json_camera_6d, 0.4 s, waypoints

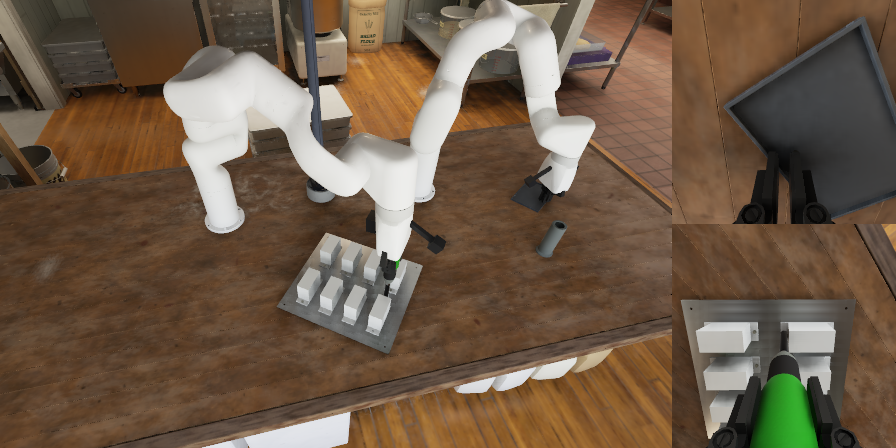R 126 78 851, 7 72 69, -42 64 -64, 34. L 705 -97 1261, 5 69 72, -26 -69 68, 8. Camera 1624, 0 -70 -71
{"right": {"position": [0.126, 0.078, 0.851], "rotation": [0.903, 0.247, -0.353, -0.425, 0.645, -0.636], "gripper": 0.034}, "left": {"position": [0.705, -0.097, 1.261], "rotation": [-0.965, 0.218, -0.144, -0.257, -0.690, 0.677], "gripper": 0.008}}

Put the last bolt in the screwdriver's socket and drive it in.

{"right": {"position": [0.128, 0.078, 0.851], "rotation": [0.902, 0.246, -0.353, -0.425, 0.645, -0.635], "gripper": 0.000}, "left": {"position": [0.706, -0.096, 1.262], "rotation": [-0.965, 0.218, -0.144, -0.257, -0.690, 0.677], "gripper": 0.009}}
